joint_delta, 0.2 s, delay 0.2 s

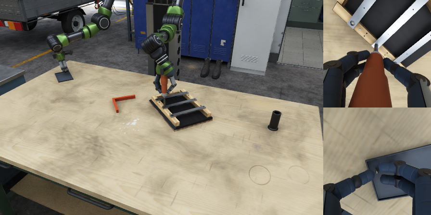R joints 27 25 59 -37 -105 -75, 472 -488 22, -12 9 -99, 75 66 -3, 7, tips 0 -13 130, 12 11 131, -12 11 131. L joints 5 40 55 -39 -89 -99, 696 341 146, 1 0 -100, 4 100 0, 19, tips 0 16 144, 12 -21 146, -12 -19 146. Torso joints 658. Base. Camera 1759 776 764, -78 -33 -53, -39 92 0

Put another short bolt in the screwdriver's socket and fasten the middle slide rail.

R498503470508521526500t500500500i500499500m500500500 L500499478500517511485t500480491i500519493m500518493 T499 B500500500
